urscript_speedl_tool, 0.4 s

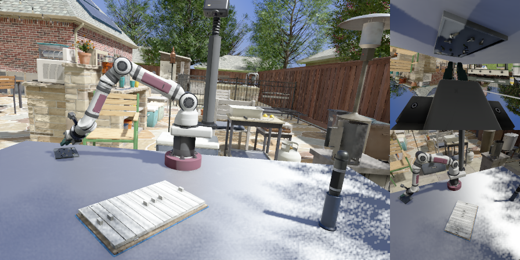R -594 350 1110, -67 53 52, -62 -2 -78, 11. Camera 396, 2 21 98, 100 -7 0

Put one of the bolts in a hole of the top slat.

speedl(in_tool([0.005, -0.016, 0.047, -0.04, -0.04, -0.07]), a=5)
rq_move(221)
